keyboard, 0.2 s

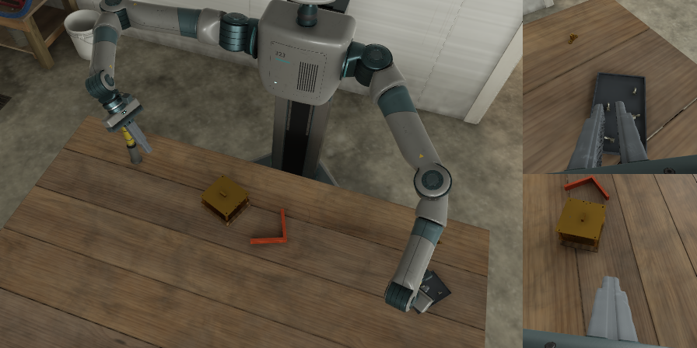R -362 1201 923, 47 81 -35, -59 0 -81, 0. L 567 1404 518, 56 73 38, 66 -12 -74, 16. Base. Camera 1468, 2 82 57, 100 -2 0

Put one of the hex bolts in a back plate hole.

L> d3 f10 w2 i4 e3
